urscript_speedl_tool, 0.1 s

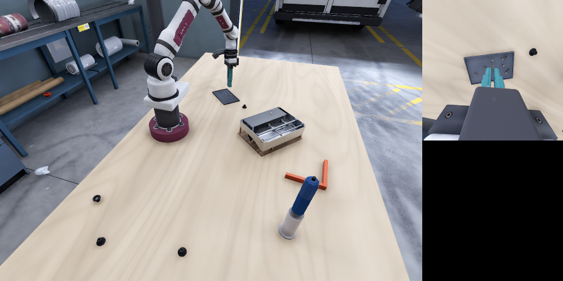R 97 521 1044, 1 99 -15, 25 -15 -96, 6. Camera 591, 0 66 75, 100 0 0

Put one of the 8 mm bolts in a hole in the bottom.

speedl(in_tool([0.030, 0.134, 0.004, -0.39, -0.20, -0.58]), a=5)
rq_move(239)
